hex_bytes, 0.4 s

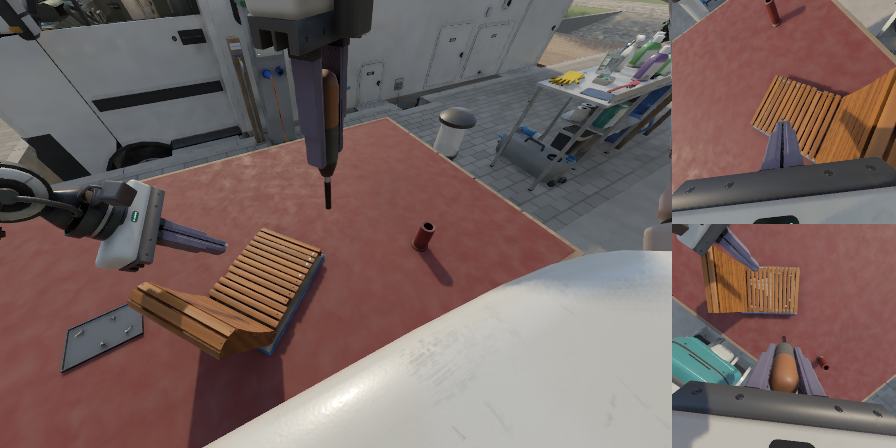R -14 167 271, 1 100 0, 50 0 86, 33. L -242 382 260, 46 84 29, 20 21 -96, 2. Base. Head -25 50. Camera 555, 0 77 64, 100 0 0

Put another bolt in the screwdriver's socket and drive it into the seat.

7FD80481380380B80EFFFCAA82D94091DC28603FF1800800800800800
